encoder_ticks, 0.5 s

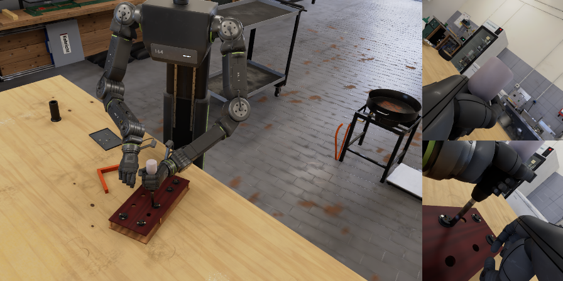R joints 26 9 -47 80 -5 -47 39, 578 -2 849, 25 6 -97, 93 26 26, 3, tips 15 29 90, 15 51 92, 6 37 62, -8 34 55, -18 33 50. L joints 32 19 -59 63 -109 -29 -124, 635 35 948, 50 -86 4, -85 -50 -13, 0, tips 29 -54 86, 16 -31 59, 5 -29 59, -8 -25 56, -18 -25 53. Torso joints 818. Base. Camera 1541 431 1787, -81 -14 -57, -22 97 8
2346,2154,1516,2954,1994,1508,2487,3,15,29,90,15,51,92,6,37,62,-8,34,55,-18,33,50,2415,2267,1373,2770,807,1713,638,0,29,-54,86,16,-31,59,5,-29,59,-8,-25,56,-18,-25,53,818,0,0,2048

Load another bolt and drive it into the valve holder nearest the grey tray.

2348,2154,1516,2952,1995,1509,2487,2,15,29,90,15,51,92,6,37,62,-8,34,55,-18,33,49,2417,2264,1364,2759,799,1699,658,0,28,-56,84,18,-40,47,4,-37,49,-8,-35,44,-19,-33,38,818,0,0,2048
